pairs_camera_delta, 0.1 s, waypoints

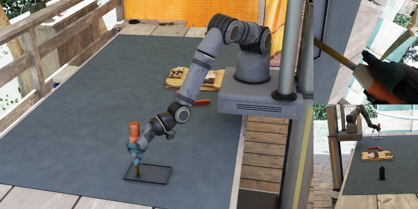R -109 141 1295, -89 27 38, -20 51 -83, 0, tips 58 79 65, 17 26 67, 4 21 56. Base. Camera 831, -4 -89 -46

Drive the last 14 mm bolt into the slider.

position x=-10 y=+6 z=-9 rotation rx=-0.7 ry=-13.7 rz=-7.2 thumb thumb_x=-3 thumb_y=+1 thumb_z=+2 index index_x=+1 index_y=-1 index_z=-7 middle middle_x=+1 middle_y=+4 middle_z=-5 | base forward=+0 left=+0 turn_left=+0.0
